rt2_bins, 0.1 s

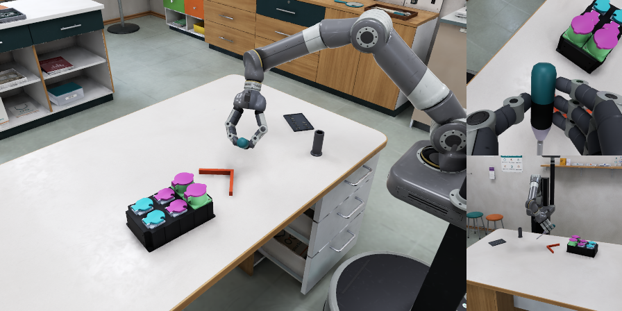R 614 312 175, -26 52 -81, 89 46 1, 29, tips 0 -30 176, 30 23 178, 0 23 178, -30 23 178. Base. Camera -129 1197 915, 55 -61 -57, -74 -67 1

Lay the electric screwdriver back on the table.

0 126 118 117 115 120 140 231 128 128 128 128 128 128 128 128 128 128 128 128 128 128 128
